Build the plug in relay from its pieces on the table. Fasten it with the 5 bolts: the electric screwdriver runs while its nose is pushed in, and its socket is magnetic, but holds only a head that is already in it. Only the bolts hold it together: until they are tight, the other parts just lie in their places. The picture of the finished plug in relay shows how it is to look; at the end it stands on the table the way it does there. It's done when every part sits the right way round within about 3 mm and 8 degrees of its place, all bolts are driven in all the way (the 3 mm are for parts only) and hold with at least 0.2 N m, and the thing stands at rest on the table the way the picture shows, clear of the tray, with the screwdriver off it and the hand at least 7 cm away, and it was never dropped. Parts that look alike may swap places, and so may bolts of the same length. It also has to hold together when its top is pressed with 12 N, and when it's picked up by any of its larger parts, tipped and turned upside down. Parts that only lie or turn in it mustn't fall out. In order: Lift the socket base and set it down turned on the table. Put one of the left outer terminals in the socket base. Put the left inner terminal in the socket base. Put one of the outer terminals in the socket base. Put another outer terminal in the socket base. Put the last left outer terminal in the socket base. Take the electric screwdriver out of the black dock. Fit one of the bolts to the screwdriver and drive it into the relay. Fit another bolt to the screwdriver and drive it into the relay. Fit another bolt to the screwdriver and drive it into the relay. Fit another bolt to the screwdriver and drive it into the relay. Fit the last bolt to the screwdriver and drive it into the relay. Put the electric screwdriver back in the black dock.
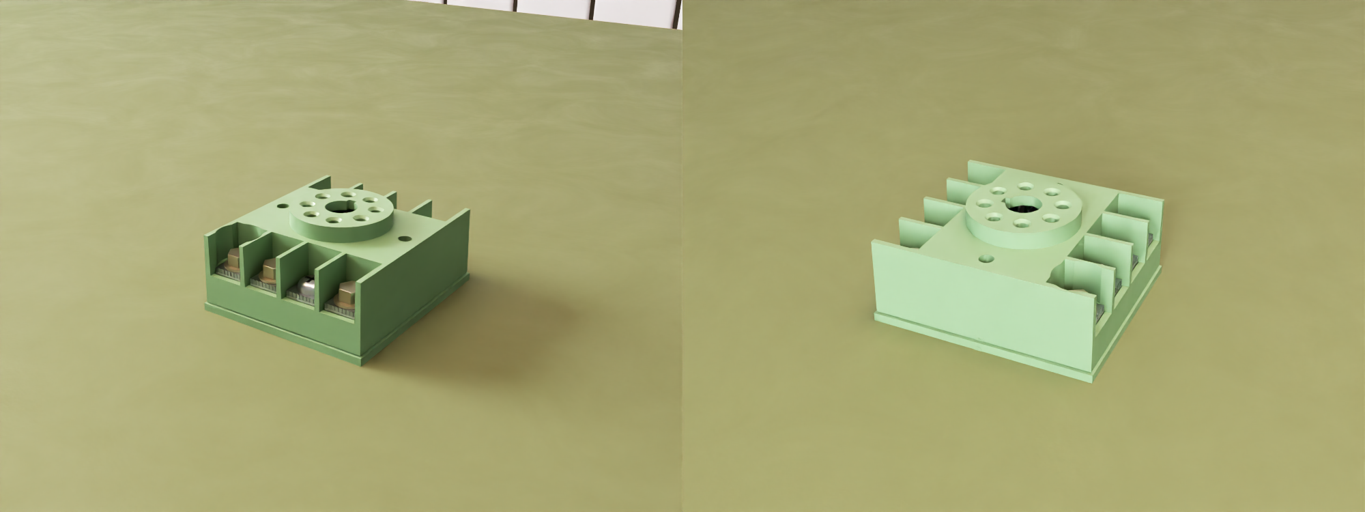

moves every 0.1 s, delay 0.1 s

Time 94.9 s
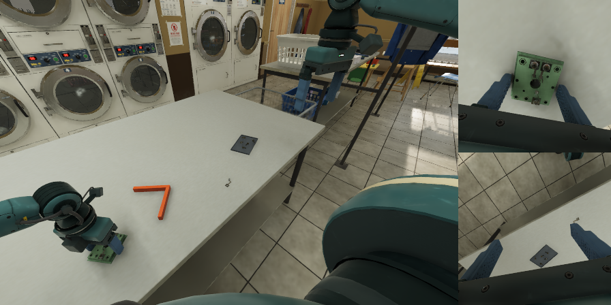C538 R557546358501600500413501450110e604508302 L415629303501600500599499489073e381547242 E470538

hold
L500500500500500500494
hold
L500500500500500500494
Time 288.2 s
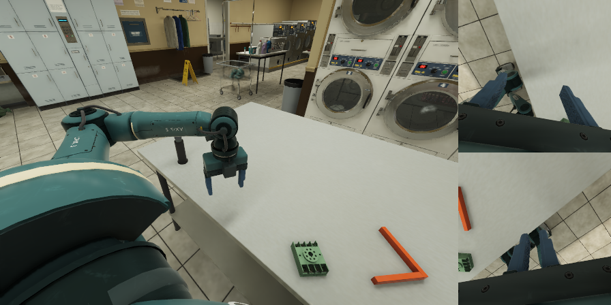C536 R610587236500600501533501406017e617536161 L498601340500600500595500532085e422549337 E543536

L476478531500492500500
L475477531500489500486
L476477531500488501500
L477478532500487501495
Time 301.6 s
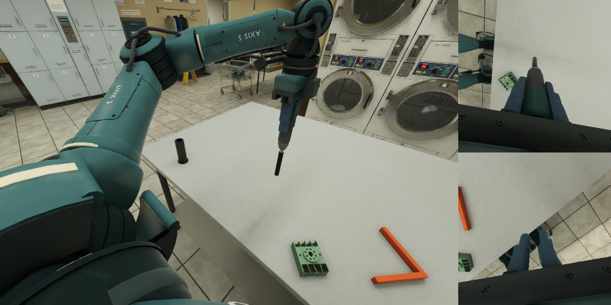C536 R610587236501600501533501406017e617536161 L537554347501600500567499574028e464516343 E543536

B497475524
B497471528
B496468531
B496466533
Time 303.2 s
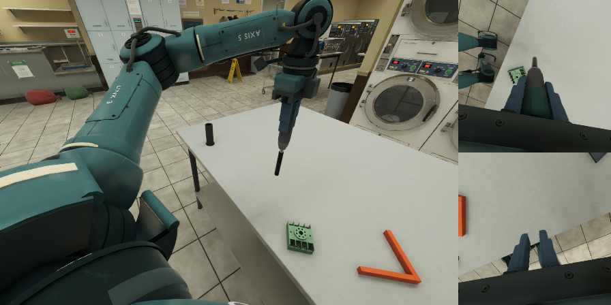C536 R610587236500600501533501406017e617537161 L537554347501600500567499574028e463516343 E543536

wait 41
E497501
E481503
E453508
E420513
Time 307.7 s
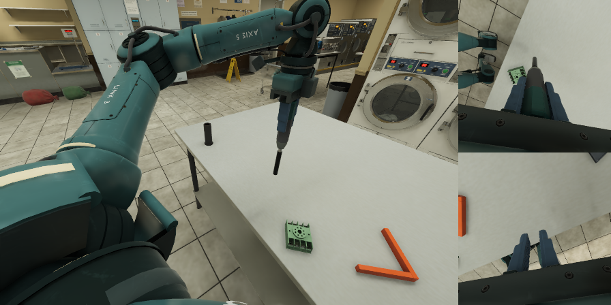C536 R610587238500600501535501406017e618536163 L534553348501600500566499575028e461516342 E542536

E390519
E369522
E360523
E365522
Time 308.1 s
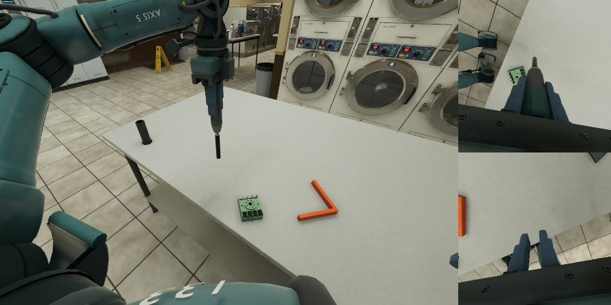C540 R596585282500600501570501429017e634535217 L483552352501600501530499596028e418514317 E518540

E384519
E414514
E450508
hold
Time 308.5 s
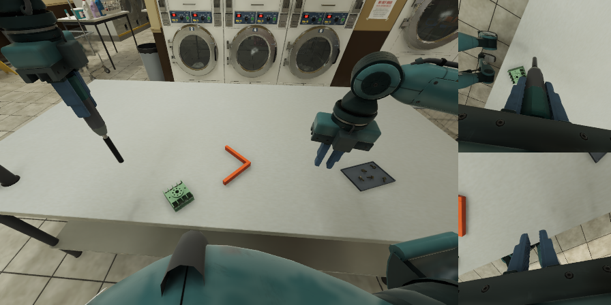C545 R555583324499600501597501474017e621533287 L422550326501600501477499597028e385512263 E487545

hold
hold
hold
hold
hold
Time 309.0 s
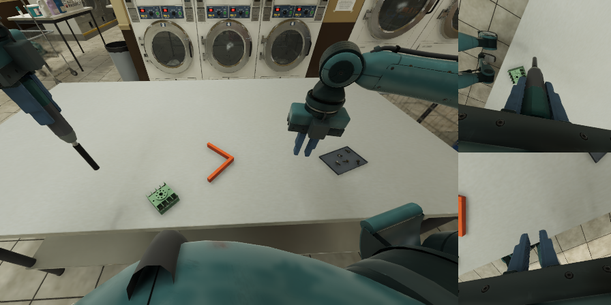C546 R548583328499600501598501482017e616533297 L415550320501600501469499595028e382512254 E483546

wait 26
R504502502 L504500499
R510504505500501500500 L511500499
R519508508500504500500 L522501498
R528511512500508500503 L531503496
R532511514500513500500 L538504495499500501500
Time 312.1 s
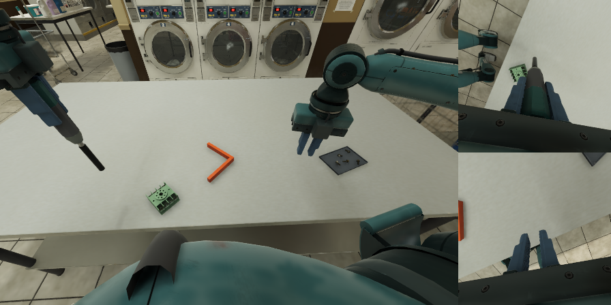C546 R552585330499600501598501479017e619534294 L420550319501600501469499595028e383512255 E483546

R533511514500517500496 L543504494
R533511514500520500500 L544505493
R531510513500522500500 L541505493
R529508513500523500500 L536504494499500500500
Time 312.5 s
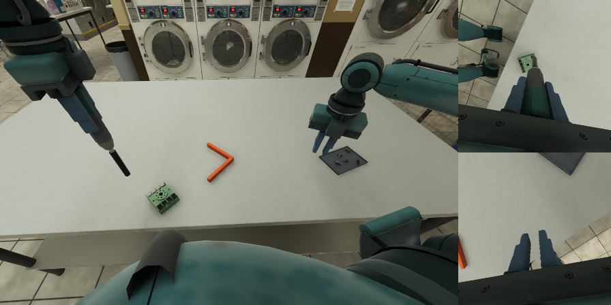C546 R565590336499600501592501460015e623538287 L435552317500600500469499595028e389509261 E483546

R528508513500524500500 L531503496
R527508512500524500500 L523502498500500500500
R527508511500524500503 L515500498
R527508510500525500500 L508499499
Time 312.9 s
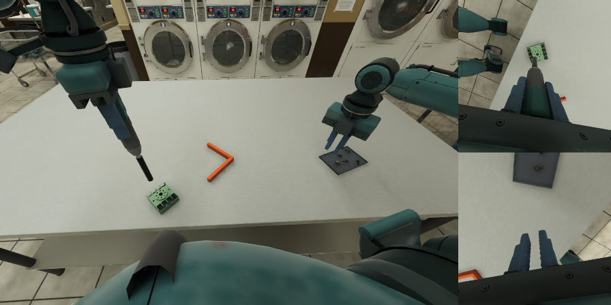C546 R579594342499600500568501427015e625539282 L451555315499600500469500595028e395508267 E483546

R527509511500525499495 L503499500
R527510512500524499500
R526511513500523500500
R528512513500523500500
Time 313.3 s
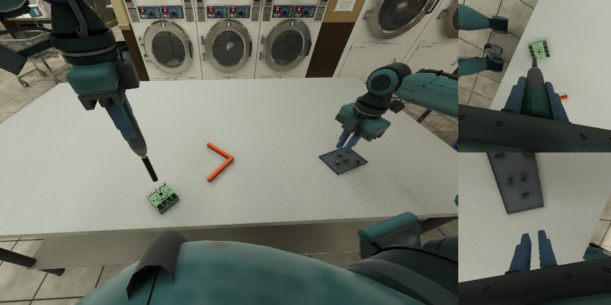C546 R591598347500600500537501407013e626540281 L453555315499600500469500595028e396507268 E483546

R529515513500522500500
R529519512500519500500
R527523512500515500500
R521525510501511499500
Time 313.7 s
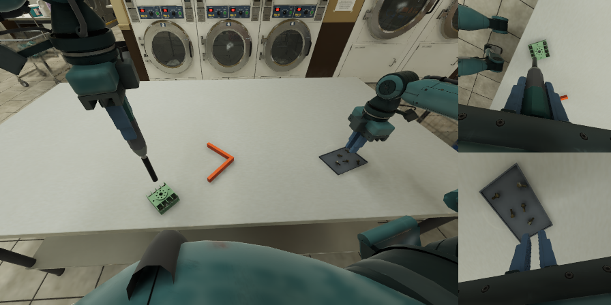C546 R604605353499600500505500400013e625540282 L453555315499600500469500595028e396507268 E483546

R512526506501507499500
R505522502
R501516501
R500509500500500500500
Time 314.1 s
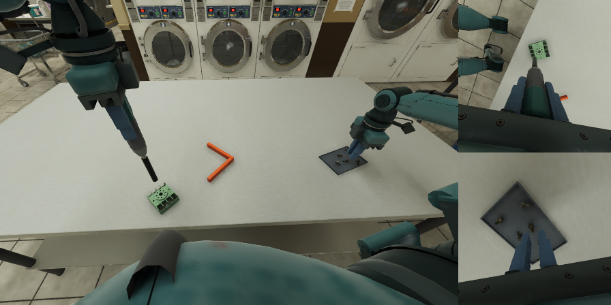C546 R610615356500600500493500400013e624541285 L453555315499600500469500595028e396507268 E483546

hold
hold
hold
hold
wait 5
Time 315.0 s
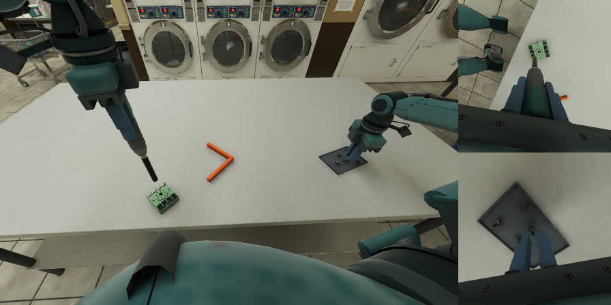C546 R610618356500600500493500400013e624541285 L453555315499600500469500595028e396507268 E483546

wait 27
R498503501
R495507503
R495509503
R497510503501500499500
R499508501
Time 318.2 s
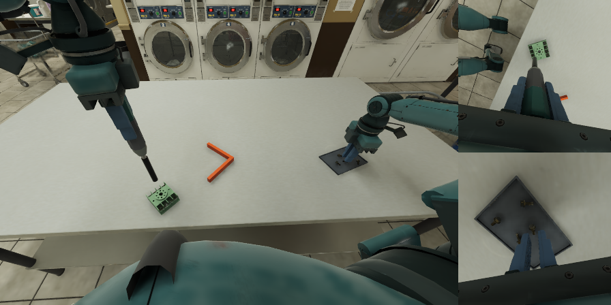C546 R608620357500600500493500400013e623542287 L453555315499600500469500595028e396507268 E483546

R499506500
R499505500
R499504500
R500502500
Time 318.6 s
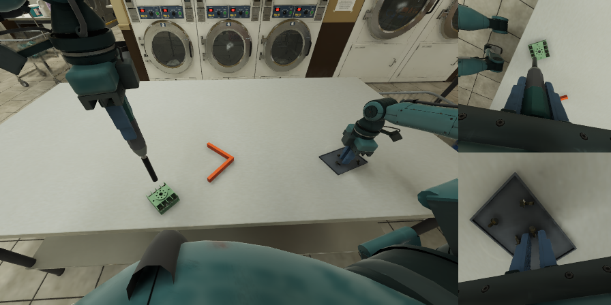C546 R608624357501600501493501400013e622542288 L453555315499600500469500595028e396507268 E483546

R500501500
R500501500
hold
R500501500
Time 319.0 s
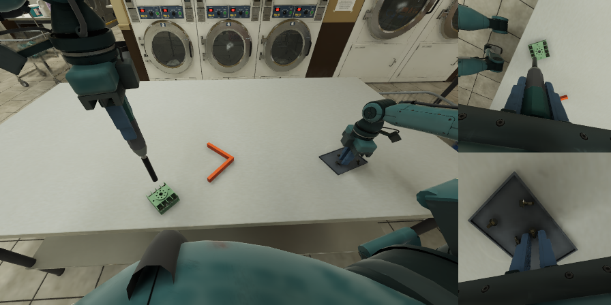C546 R608624357501600501493501400013e622542288 L453555315499600500469500595028e396507268 E483546

R500500500500500500495
R500500500
R500500501500500500495
R500500500500500500497
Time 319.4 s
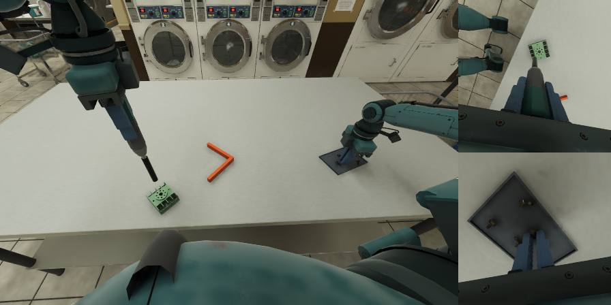C546 R608625357501600501493501400006e622542288 L453555315499600500469500595028e396507268 E483546

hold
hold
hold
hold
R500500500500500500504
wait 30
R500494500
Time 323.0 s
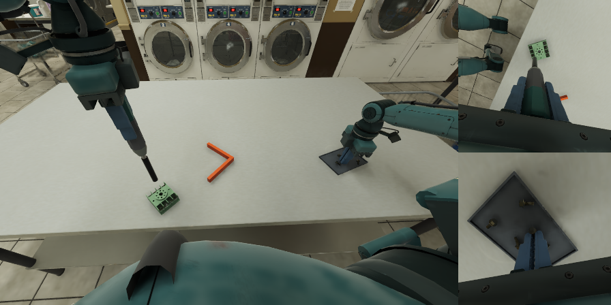C546 R608625357501600501493501400004e622542288 L453555315499600500469500595028e396507268 E483546

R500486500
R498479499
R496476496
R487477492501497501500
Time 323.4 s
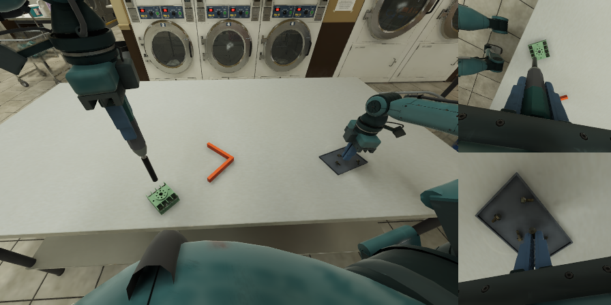C546 R608619357501600501493501400004e623542287 L453555315499600500469500595028e396507268 E483546

R474482488502493502500
R466487487504488504504
R463491487506484506500
R463495488508481507500
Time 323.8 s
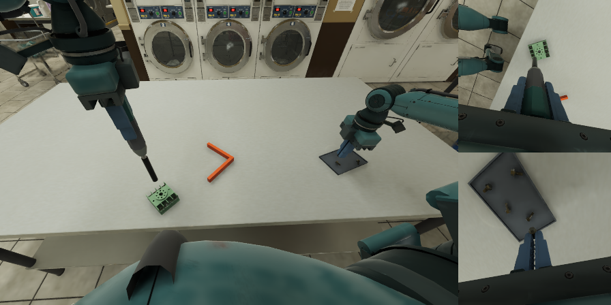C546 R596610352496600506507506400004e625541281 L453555315499600500469500595028e396507268 E483546

R465497489510479507500
R468498490511478506500
R469498489512477506500
R470498489513477506500
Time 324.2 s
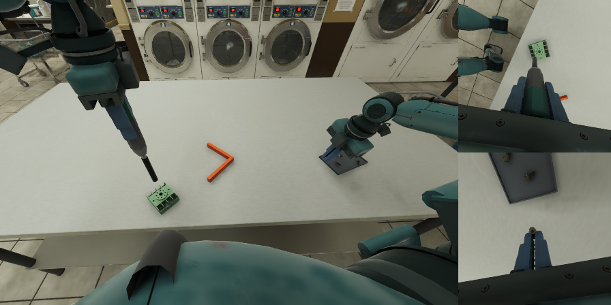C546 R582609348485597517533521408004e628540275 L453555315499600500469500595028e396507268 E483546

R471498490514477505500
R472499490516477503500e503503486
R473500490517477503500
R474499490517477502500
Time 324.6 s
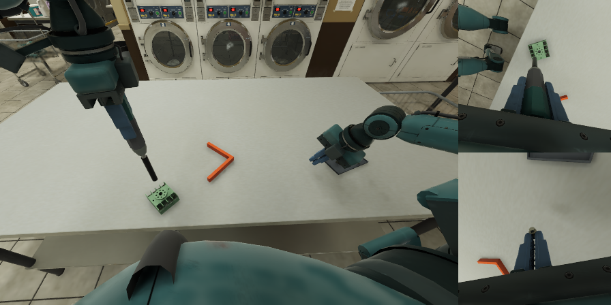C546 R567607342469590531563544436004e629539269 L453554315499600500469500595028e396507268 E483546

R475498492518478501500
R474499492519479501500
R473499491520480500500
R473499491521481499500
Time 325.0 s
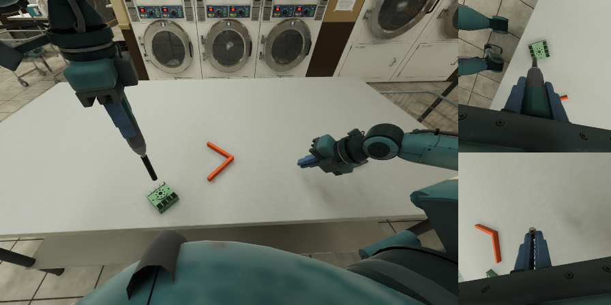C546 R556607339455579542577558474004e630539265 L453554315499600500469500595028e396507268 E483546

R473499492521482499500
R473499492521483498500
R474499492522484497500e499510503
R476498493521486497500 Le500497501
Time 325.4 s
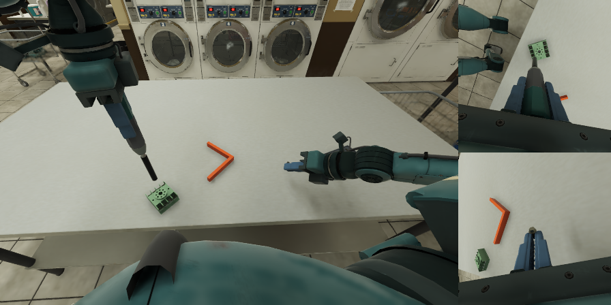C546 R544606335444565552581557516004e630539266 L453553315499600500469500595028e396507268 E483546

R479498493518488497500e498511505
R481498494517489497500 Le499496501
R483501495516491497500e497506512
R483499495515492497500e495498519 Le499495501
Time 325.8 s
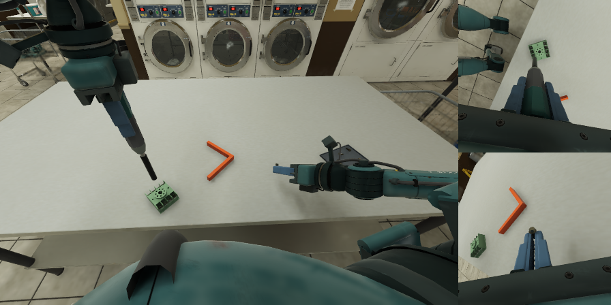C546 R535605332437553557578545543004e629543269 L453553315499600500469500595028e396507267 E483546

R483500494514493497500
R482497494515493497500
R476501491518493496500
R468500489521492496500e474505552
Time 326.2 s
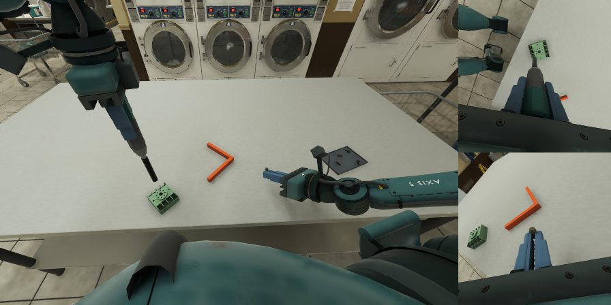C546 R527607329433542561574529560004e626543279 L453555315499600500469500595028e396507268 E483546

R462500486521492496500e469518550
R459500485519494496500e465528543
R458501484514496497500e463535535
R456503482509497498500e462541527
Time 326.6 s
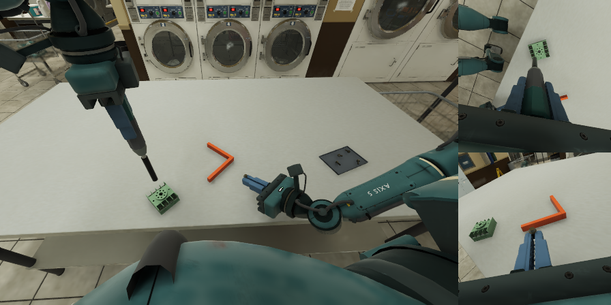C546 R510607323429528565568505573004e613550301 L453555315499600500469500595028e396508268 E483546

R454503483505499499500e460542522
R453502484
R453504484
R452505484
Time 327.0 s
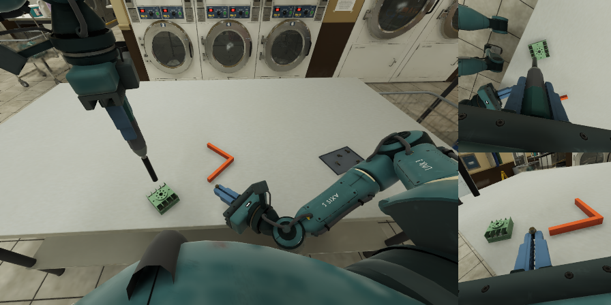C546 R492608316428524565567500574004e594567312 L453555315499600500469500595028e396507268 E483546

R452505486e445525511
R452505489
R455504494
R460502498
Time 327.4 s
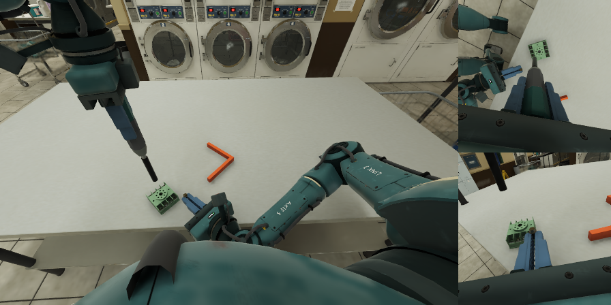C546 R468610310428524565567500574004e570579316 L453555315499600500469500595028e396507268 E483546

R468501505
R476501511
R483500511
R490499509
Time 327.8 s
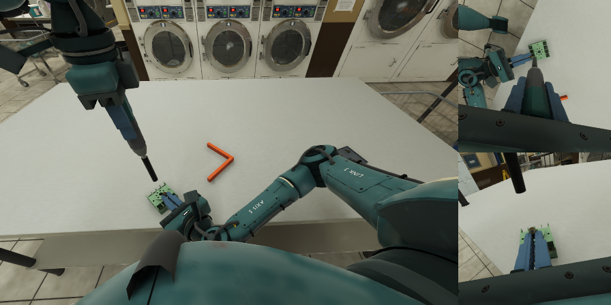C546 R455611313428524565567500574004e557582316 L453555315499600500469500595028e396507268 E483546

R495500504
hold
R500500500
hold
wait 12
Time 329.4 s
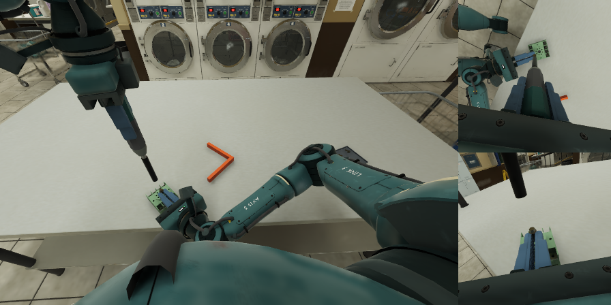C546 R453611315428524565567500574004e555581317 L453555315499600500469500595028e396507268 E483546

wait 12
L501504500
L501511500
L501515500
L500516500
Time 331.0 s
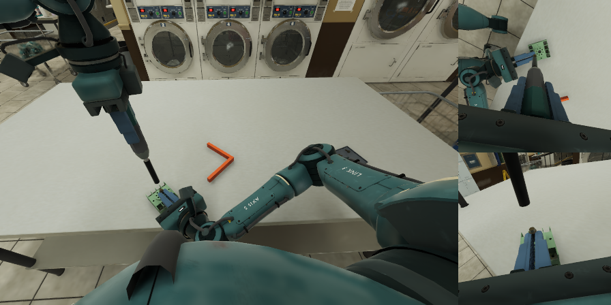C546 R453611315428524565567500574004e555581317 L454557315499600500469500595028e396508268 E483546

L500514500
L500510500
L500507500
L500505499
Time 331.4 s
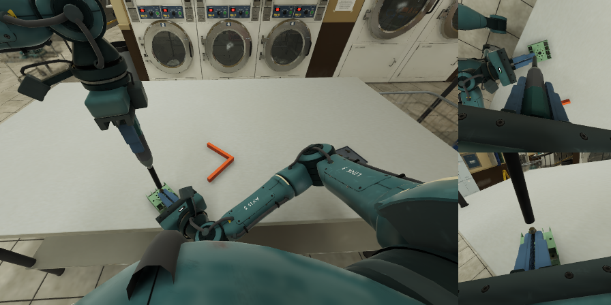C546 R453611315428524565567500574004e555581317 L454564315499600500469500595028e395511269 E483546

R500499500 L500503499
L500502500
L500502500
hold
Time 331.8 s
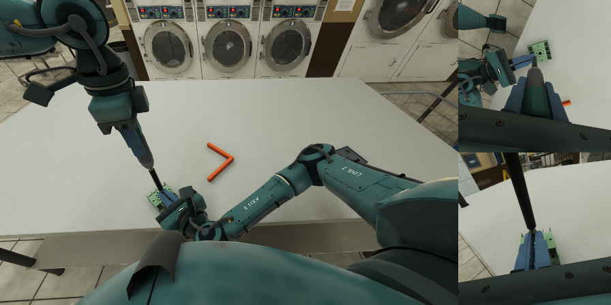C546 R453611315428524565567500574004e555581317 L454565315499600500469500595028e395512269 E483546

L500500500
L500500500
hold
hold
hold
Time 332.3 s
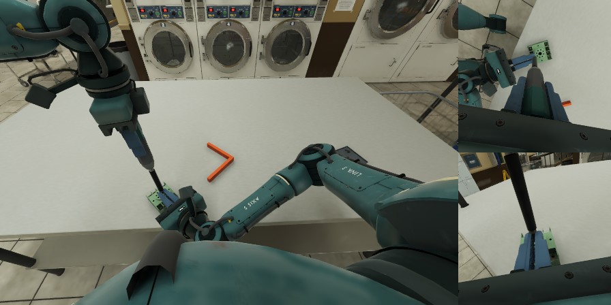C546 R453611315428524565567500574004e555581317 L454566315499600500469500595028e395512269 E483546

hold
hold
hold
hold
hold
hold
hold
hold
hold
L499498499
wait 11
L500499501
hold
hold
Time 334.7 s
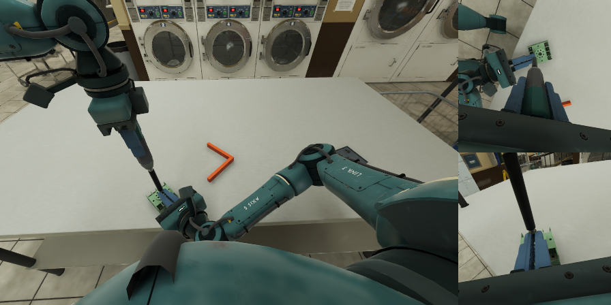C546 R453611315428524565567500574004e555581317 L454566315499600500469500595028e394512269 E483546

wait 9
L500501500
L500504500
L500505500
R500499500500500500500 L500505500
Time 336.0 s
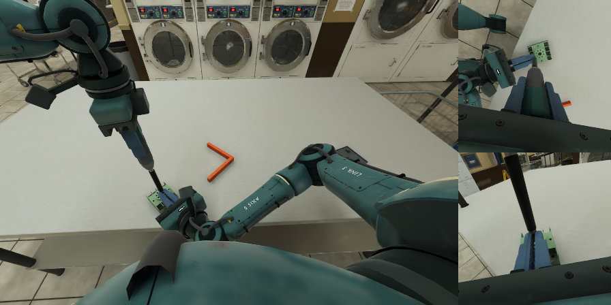C546 R453611315428525565567500574004e555581317 L454567315500600500469500595028e394513269 E483546

hold
L500503499
L500503499
hold
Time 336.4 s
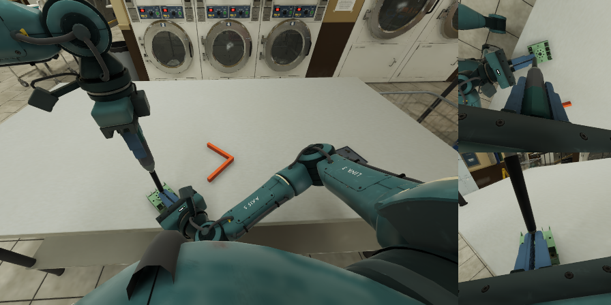C546 R453611315428526565567500574004e555581317 L454568315500600500469500595028e394513269 E483546

L500504500
R500498500501500501504
hold
hold
